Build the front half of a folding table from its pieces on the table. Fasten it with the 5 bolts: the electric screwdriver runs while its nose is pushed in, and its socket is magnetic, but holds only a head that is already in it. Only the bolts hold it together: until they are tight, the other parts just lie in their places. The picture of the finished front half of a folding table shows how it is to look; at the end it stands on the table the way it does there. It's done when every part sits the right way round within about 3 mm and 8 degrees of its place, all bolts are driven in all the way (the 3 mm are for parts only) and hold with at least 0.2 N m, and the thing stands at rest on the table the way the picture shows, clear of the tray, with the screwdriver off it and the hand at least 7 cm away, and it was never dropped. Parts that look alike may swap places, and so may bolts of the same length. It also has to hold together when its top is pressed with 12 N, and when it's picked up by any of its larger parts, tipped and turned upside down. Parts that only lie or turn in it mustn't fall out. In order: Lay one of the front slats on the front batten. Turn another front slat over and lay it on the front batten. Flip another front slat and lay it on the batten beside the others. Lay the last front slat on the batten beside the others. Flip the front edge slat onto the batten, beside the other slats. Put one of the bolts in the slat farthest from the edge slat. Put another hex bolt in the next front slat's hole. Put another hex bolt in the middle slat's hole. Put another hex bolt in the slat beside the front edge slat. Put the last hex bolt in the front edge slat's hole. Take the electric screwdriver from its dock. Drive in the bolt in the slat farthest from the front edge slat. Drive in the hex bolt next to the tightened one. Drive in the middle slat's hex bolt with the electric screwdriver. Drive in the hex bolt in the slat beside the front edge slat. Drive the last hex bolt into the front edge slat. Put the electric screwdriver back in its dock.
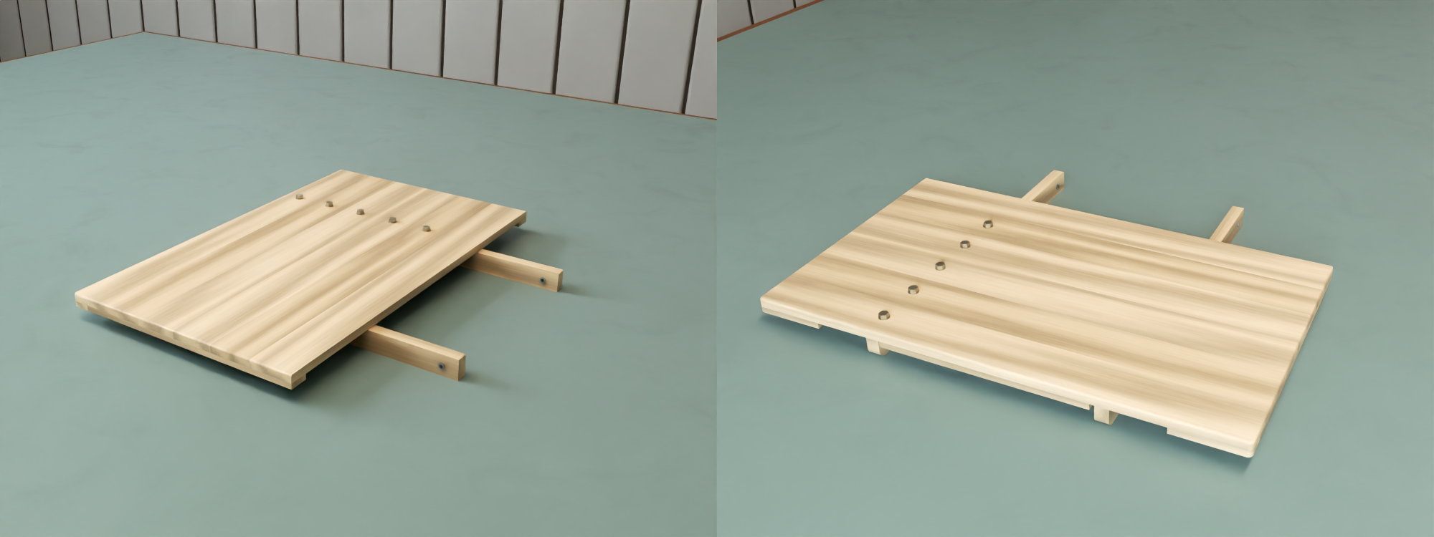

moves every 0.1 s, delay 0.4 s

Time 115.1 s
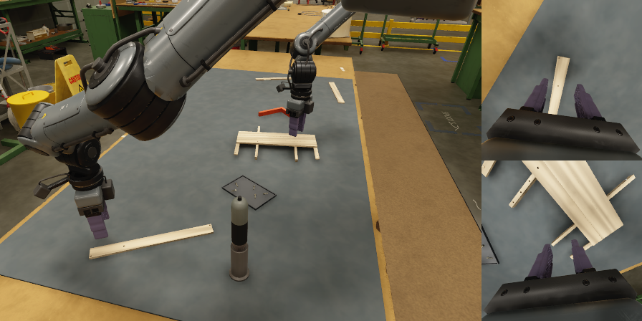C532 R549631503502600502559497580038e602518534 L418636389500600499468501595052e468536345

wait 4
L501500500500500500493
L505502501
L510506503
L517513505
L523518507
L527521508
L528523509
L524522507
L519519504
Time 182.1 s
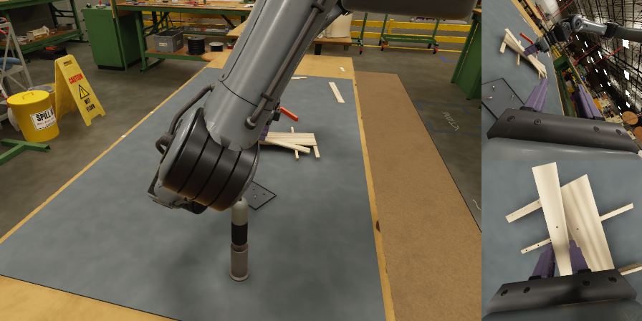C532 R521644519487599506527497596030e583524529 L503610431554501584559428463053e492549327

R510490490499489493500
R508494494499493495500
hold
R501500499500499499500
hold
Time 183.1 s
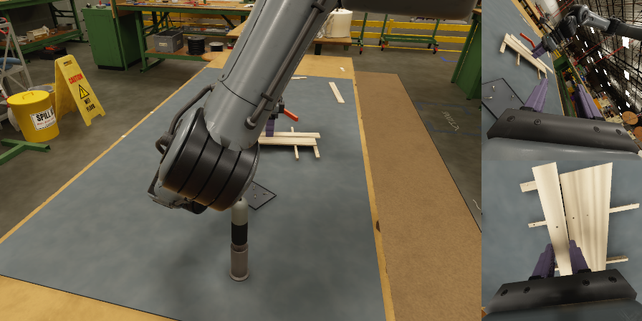C532 R527638513500600503504497600030e580520531 L503610431554501584559428463053e492549327

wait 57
R500501500
R500507500
R501514500
R501521500
R500524500500501500500
R500519499
R500510500
R500505500
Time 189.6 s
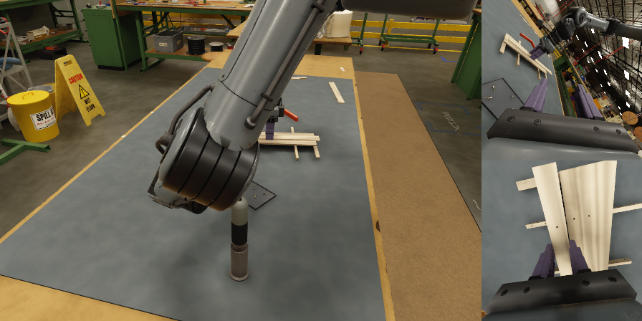C532 R527644513500600503504497600030e579523528 L503610431554501584559428463053e492549327

R501504500
R501504500
R500504501
hold
hold
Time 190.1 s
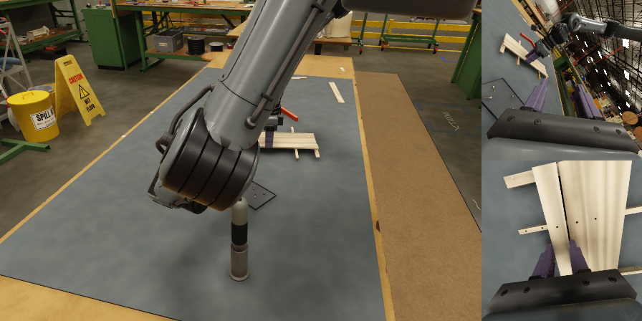C532 R527650513500600503505497600030e577527525 L503610431554501584559428463053e492549327

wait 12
R500501501
R500500501
R500499502
R500499503
R500500504
R499500503
hold
R500500501500500500508
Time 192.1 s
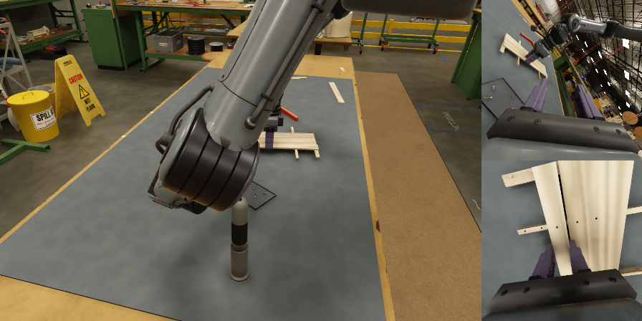C532 R527650513501600503505497600030e577527525 L503610431554501584559428463053e492549327

hold
hold
hold
hold
hold
R500499500
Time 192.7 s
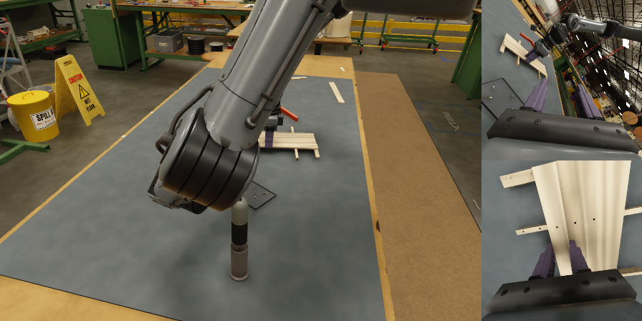C532 R527650514500600503505497600030e577527525 L503610431554501584559428463053e492549327

R499497500
R499495503
R501497514
R503500522
R502502514
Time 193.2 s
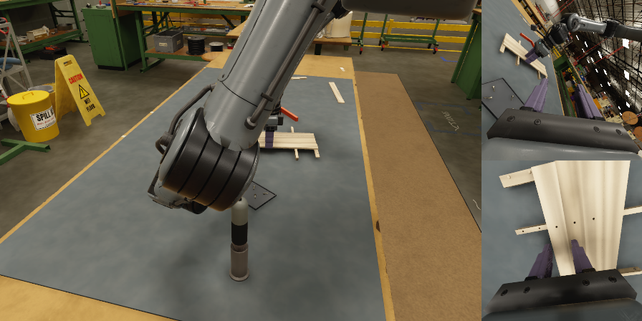C532 R527649515500600503505497600038e577527526 L503610431554501584559428463053e492549327

R500504503
R500505498
R500504498
hold
hold
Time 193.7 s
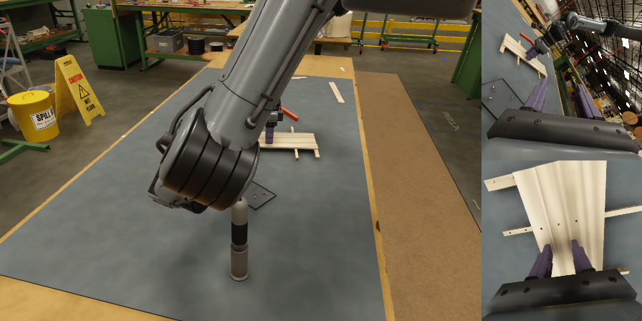C532 R527650521500600503505497600038e577526526 L503610431554501584559428463053e492549327

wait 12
R501499499501500500500
R503496497503500500500
R506495491505500500500
R509498485507500500500
R509502485506500500500
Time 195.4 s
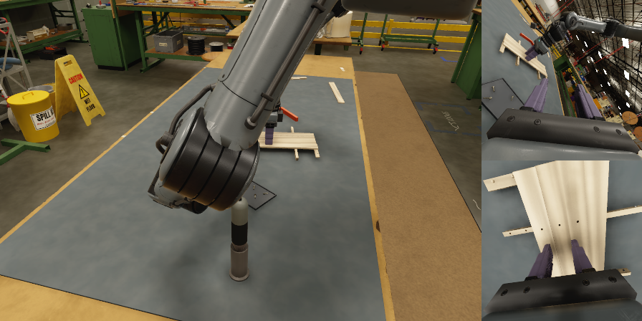C532 R527650521501600503505497600038e577526526 L503610431554501584559428463053e492549327

R507504490504500500500
R503505497
R501504501501500500500
R501502503
R501501503
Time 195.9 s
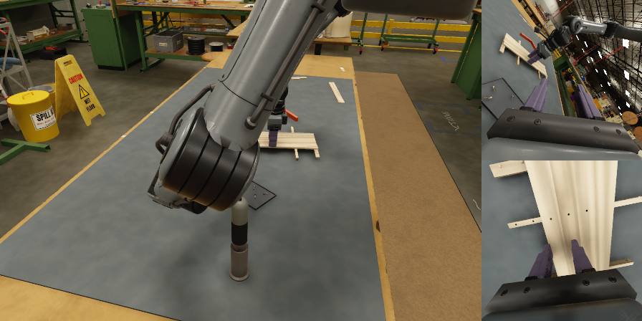C532 R531649515501599512504488599038e580526527 L503610431554501584559428463053e492549327

hold
R500499501
R499495500
R496494501498500500500
R492496507495500500500
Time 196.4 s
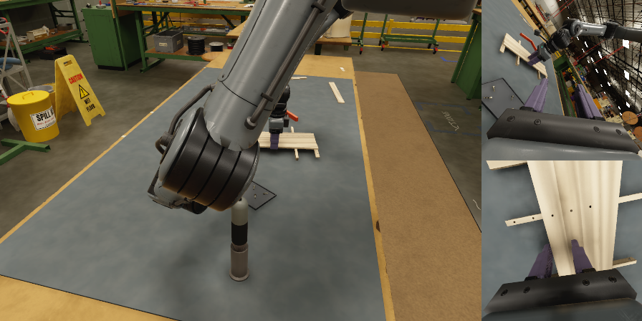C532 R532650515501599513504487599038e580527526 L503610431554501584559428463053e492549327

R490498512494500500500
R491500512494500500500
R494502509495500500500
R497503504
R498504500
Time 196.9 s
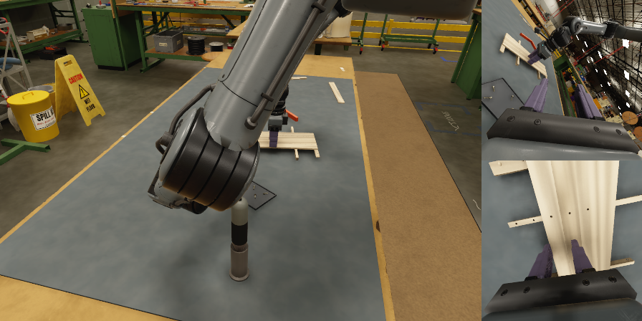C532 R530649517501600509505491599038e579526527 L503610431554501584559428463053e492549327

R499504499
R500504500
hold
hold
hold
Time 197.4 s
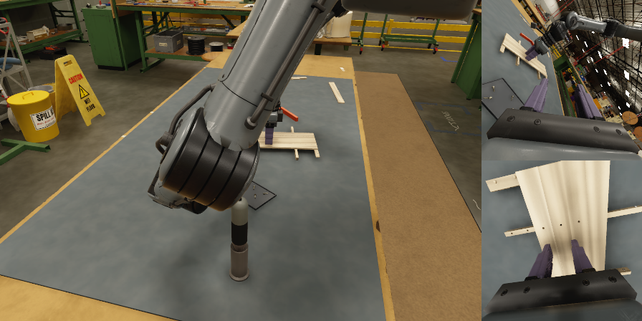C532 R527650520501600503505497600038e577526526 L503610431554501584559428463053e492549327

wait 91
R501500500 L500498500
R501495500e502494500 L500493500e500493500
R500486500e501486500 L500486500e500485501
R499479500e500479500 L500480500e500478501
R500475500e500474500 L500475500e500474501
R501472500e500470499 L500471500e500470501
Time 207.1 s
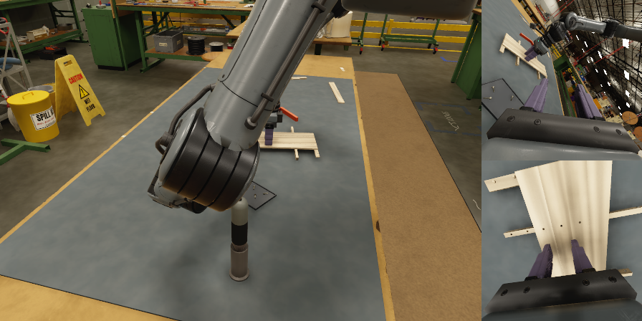C532 R527649520501600503505497600038e577526526 L503609431554501584559428463053e492548327

R500469500e500468498 L500469500e501467503
R499468500e500467496 L500469499e501464505
R500471500e500469493 L500471500e502463508
R500475500e500472491 L500474500e504465511
R500479501e500476490 L500479499e505469512
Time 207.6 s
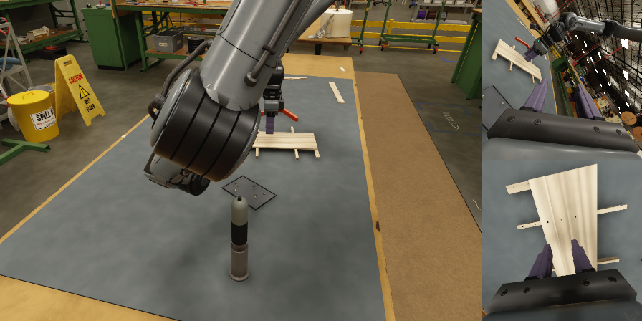C532 R527634520501600503505496600038e577511527 L503594431554500584558428463053e491535325

R500486500e500482490 L500485499e505474512
R501493500e500490490 L501493500e504483512
hold
L500500500
R500500499
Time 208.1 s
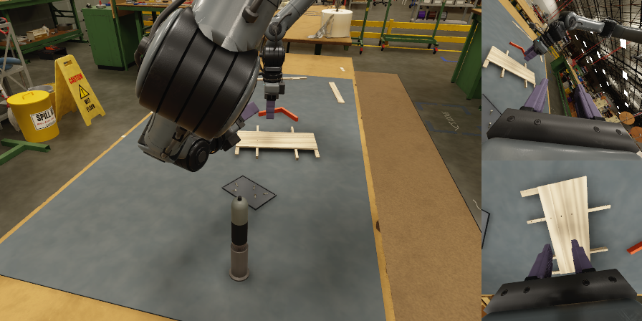C532 R527621520501600503505496600038e577498528 L503581431554500584558428463053e491522325

hold
hold
hold
R502500499499503501514
R504501497498509502500
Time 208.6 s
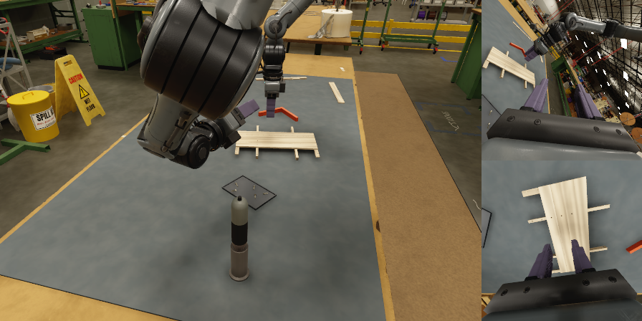C532 R527621520501600503505497600038e577498526 L503581431554501584559428463053e491520327

R508502494496518503500
R510503490494527504500
R514504487492534505500
R516504486490537504500
R517504487489539503500
R515504487490539502500
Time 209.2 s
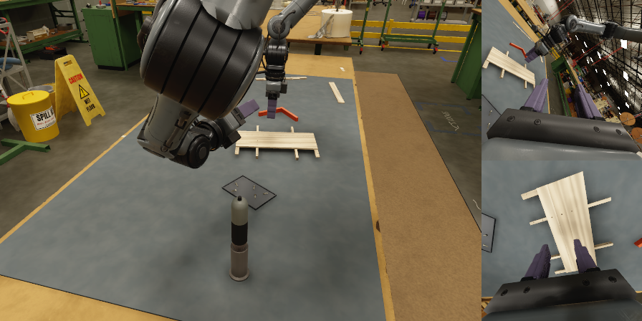C532 R529622518497600499525502597052e584499527 L503581431554501584559428463053e491520327

R515504486489539501500
R514504486488539500500
R514504487489540498500
R513504488489540497500
R513504488488540497500
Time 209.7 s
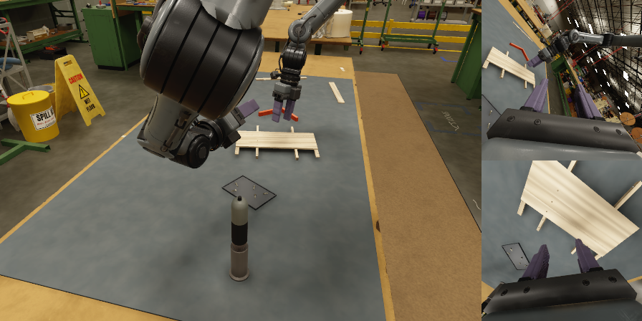C532 R538624511486598486583519553052e602503526 L503581431554501584559428463053e491520327

R514504489488540496500
R514504490488540495500
R514504490489540495500
R514504490489540494500
R514505490489540493500e515502489
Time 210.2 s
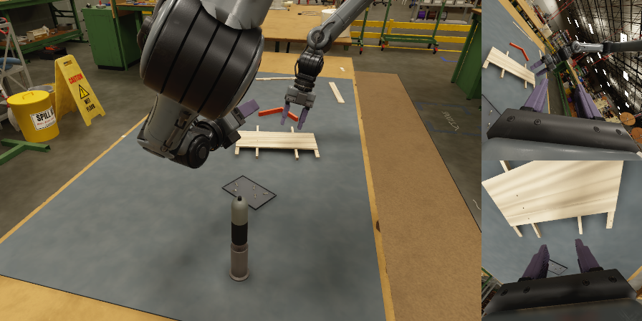C532 R546626504477595479595518475052e615506521 L503581431554501584559428463053e491520327

R513505491489540493500
R514504489490540493500
R515504489490540492500
R515504489490540492500
R514504490492540492500
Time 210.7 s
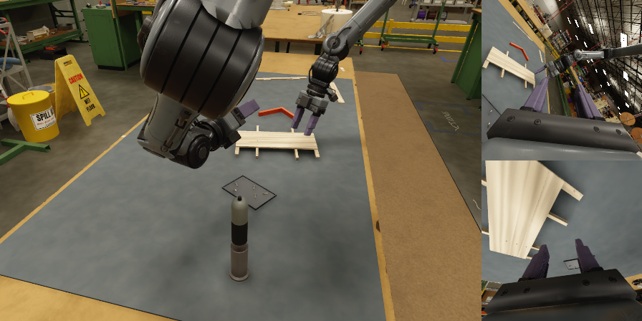C532 R554629499471593479550496413052e625508515 L503580431554501584559428463053e491519327

R514504490492540492500
R514505490493539491500
R515505491494539491500e510506484
R516505491494540491500
R516504491495540491500
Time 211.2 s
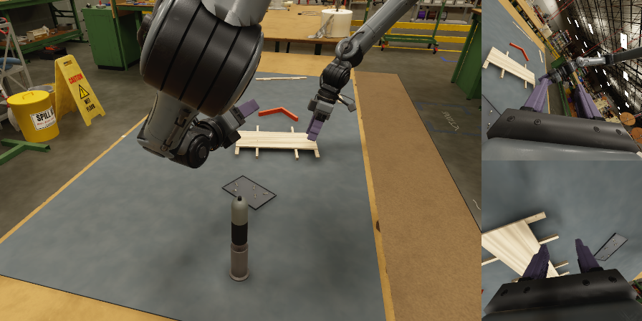C532 R562631493471595485473477407052e634511506 L503581431554501584559428463053e491520327

R515504491496539490500
R515504492497539490500
R515504493499538490500
R514504492500536491500e504508476
R511504493501530492500
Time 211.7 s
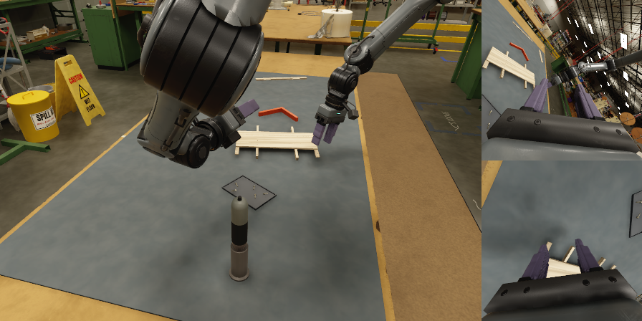C532 R571634488480598493413479456052e639514495 L503581431554501584559428463053e491520327

R508502496501521494500
R506501497501512497500
R503501499500505499500
R500500500500501500500
R499500501
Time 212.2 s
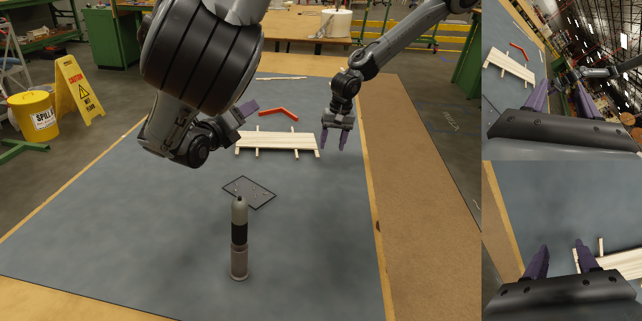C532 R578636484495600501402495520052e642519483 L503581431554501584559428463053e491519327

hold
hold
B500498500
B500493501
B501487502
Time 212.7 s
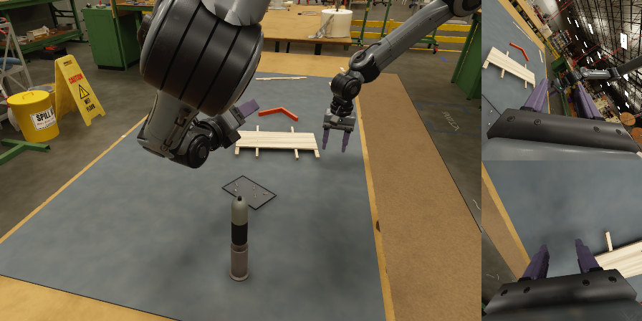C532 R579636484497600501404497527052e642519482 L503581431554501584559428463053e491519327

B502480504
B502474505
B502468505
B502462506
B503457508
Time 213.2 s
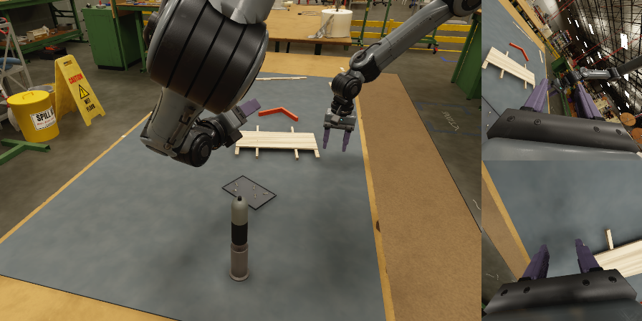C532 R581636487497600501404497526052e644519487 L505581434553501585559428464053e494519332

B504452509
B504448509
B504444510
B505440510
B505436511
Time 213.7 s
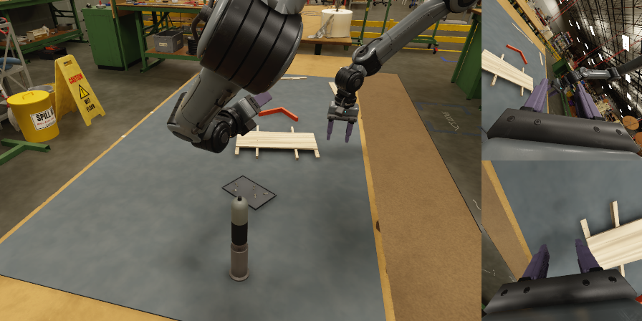C532 R588636506497600501403497524052e652519508 L514581450551501586560428465053e507519349

B505434512
B505432512
B505431512
B505430512
B505430512
